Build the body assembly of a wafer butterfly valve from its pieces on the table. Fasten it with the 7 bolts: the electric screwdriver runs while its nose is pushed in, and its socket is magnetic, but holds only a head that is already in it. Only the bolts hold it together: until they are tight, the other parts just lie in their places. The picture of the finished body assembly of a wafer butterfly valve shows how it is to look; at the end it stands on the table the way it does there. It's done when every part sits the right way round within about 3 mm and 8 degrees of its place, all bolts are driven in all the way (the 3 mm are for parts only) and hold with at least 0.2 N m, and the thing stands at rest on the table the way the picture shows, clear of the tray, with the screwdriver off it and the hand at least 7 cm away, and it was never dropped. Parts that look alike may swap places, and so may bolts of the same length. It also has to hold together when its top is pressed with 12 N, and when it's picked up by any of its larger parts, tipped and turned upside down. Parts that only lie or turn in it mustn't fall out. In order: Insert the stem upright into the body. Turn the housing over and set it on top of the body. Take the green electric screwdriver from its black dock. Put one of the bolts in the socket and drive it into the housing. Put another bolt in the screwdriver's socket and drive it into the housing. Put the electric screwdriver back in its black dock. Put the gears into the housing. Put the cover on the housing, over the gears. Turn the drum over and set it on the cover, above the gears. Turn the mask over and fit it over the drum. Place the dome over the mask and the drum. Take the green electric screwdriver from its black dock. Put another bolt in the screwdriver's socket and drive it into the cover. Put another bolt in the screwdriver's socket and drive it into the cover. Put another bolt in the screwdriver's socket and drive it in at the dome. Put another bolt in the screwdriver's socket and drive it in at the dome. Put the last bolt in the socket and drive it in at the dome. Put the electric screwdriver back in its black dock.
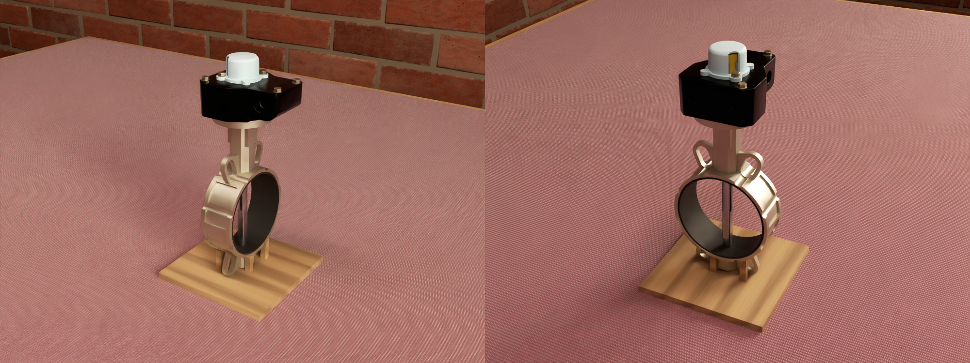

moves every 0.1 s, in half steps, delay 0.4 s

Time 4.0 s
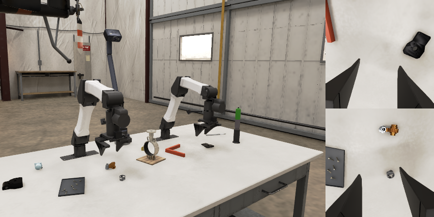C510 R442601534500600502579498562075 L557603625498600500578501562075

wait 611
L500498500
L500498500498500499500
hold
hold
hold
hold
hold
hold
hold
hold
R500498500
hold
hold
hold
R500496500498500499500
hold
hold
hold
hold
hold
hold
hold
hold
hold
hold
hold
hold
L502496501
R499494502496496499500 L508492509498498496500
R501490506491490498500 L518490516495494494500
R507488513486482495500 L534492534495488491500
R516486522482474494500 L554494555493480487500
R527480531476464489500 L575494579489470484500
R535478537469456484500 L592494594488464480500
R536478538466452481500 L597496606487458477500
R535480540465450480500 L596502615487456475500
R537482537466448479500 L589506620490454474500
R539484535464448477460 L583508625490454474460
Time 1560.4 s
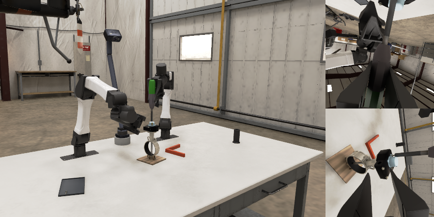C510 R473579579563547561539412528040 L486548588470529409594495468030

L499446484478500503500
L501448483
L501448483479500504500
L501450483480500502500
L498454483
L498468483485500503500
L498478486486500502500
L498480486488500503500
hold
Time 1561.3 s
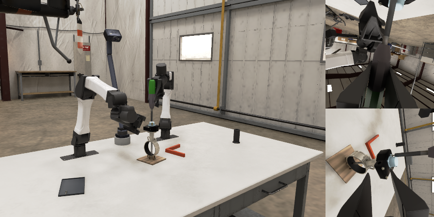C510 R473579579563547561539412528040 L487548587471529409595495468030

hold
hold
hold
hold
hold
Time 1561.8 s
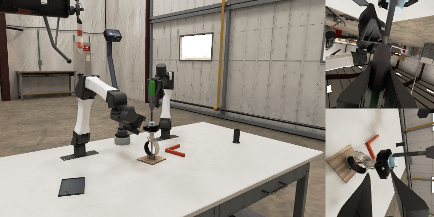C510 R473579579563547561539412528040 L487549587471530409595495468030

hold
hold
hold
hold
hold
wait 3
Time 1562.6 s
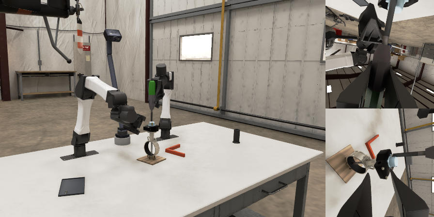C510 R473579579563547561539412528040 L487549587471530409595495468030

hold
hold
hold
hold
hold
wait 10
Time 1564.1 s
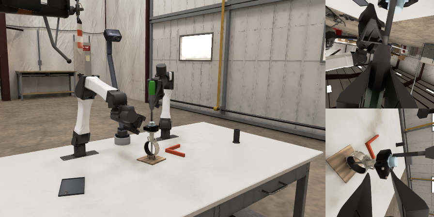C510 R473579579563547561539412528040 L487549587471530409595495468030

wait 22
R503476502495498491460 L499468492486500502500
R500474503492500497500 L501464498483500499500
R499460507485500496500 L504476505487500497500
R500438513474500495500 L504504508497500498500
R502424520462500491500 L506534515508500496500
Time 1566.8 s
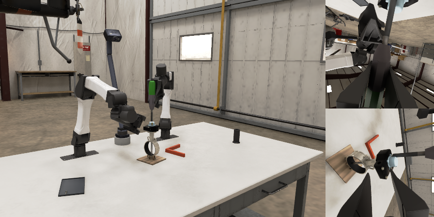C510 R473579579563547561539412528040 L487549587471530409595495468030

R504424524450502486500 L507564521519498495500
R507438523445504483500 L506592528531498493500
R512462517443510479500 L507618536542498492500
R521482506443514476500 L507644546553498491500
R526496500445518473500 L509668557564498489500
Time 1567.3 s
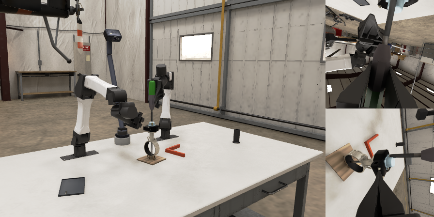C510 R474575580564550559537413533000 L487549587471529409595494468030

R529500495446520471500 L511680564573498488500
R537490491449522465500 L512680565
R540482488451524459500
R540484488453526453500 L514678564
R537494488458528450500
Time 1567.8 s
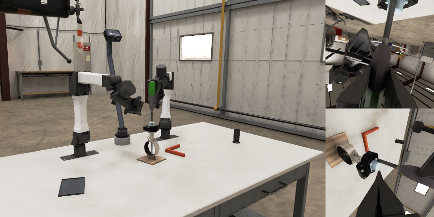C510 R474567586571556543527422557000 L486551588470529409594494468030

R537514488464528449500 L514676564570496488500
R535526487471526452500
R535528484476524459500 L514676564
R535522484
R535516484488514476500 L514678564
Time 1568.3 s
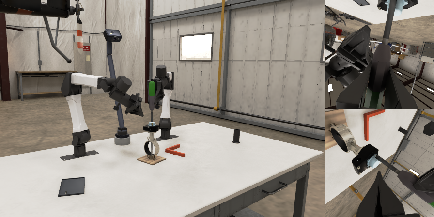C510 R477568588583550523519435573000 L486552588470530409594494467030

R530510488
R523506490
R515518494499506494500
R506538495502506504500 L514678564
R500558497503506515500 L515678565
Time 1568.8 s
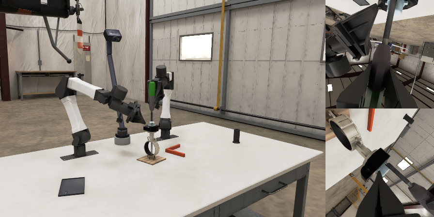C510 R480577588592539510517441579000 L486552588471530409594494467030

R491580498506506525500
R482600501507506533500 L514678567
R472618504511506541500
R466630504512506547500 L512678565
R465628506
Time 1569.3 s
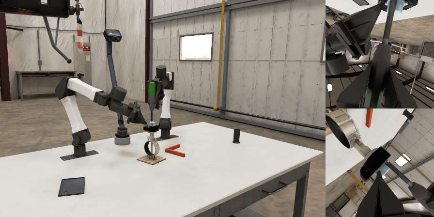C510 R481577587593535508515441579000 L486552588471530409595494468030

hold
L512678565
hold
hold
hold
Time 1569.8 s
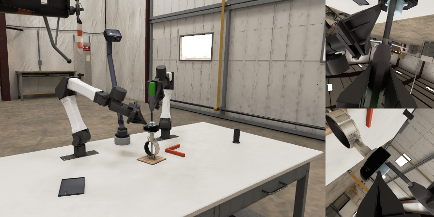C510 R481578587593536508516441579000 L486552588471530409595494468030

L512678565
hold
L514678567
hold
L514678567
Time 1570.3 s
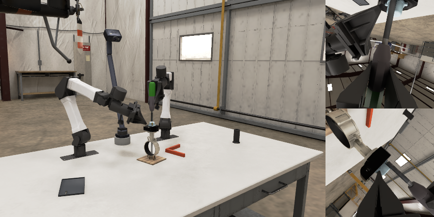C510 R481578587593536508516441579000 L486552588471530409595494468030

hold
hold
hold
hold
hold
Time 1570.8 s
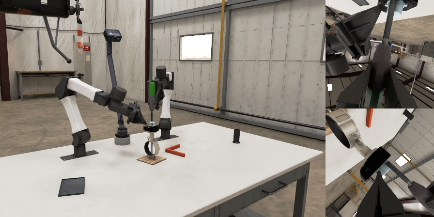C510 R481578587593536508516441579000 L486552588471530409595494468030

hold
hold
hold
hold
hold
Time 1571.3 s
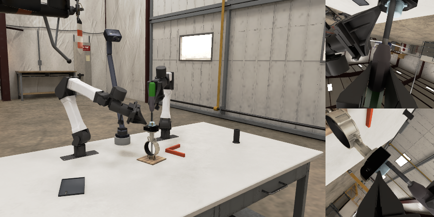C510 R481578587593536508516441579000 L486553588471530409595494468030

hold
L512676565571498490500
hold
L511676567
hold
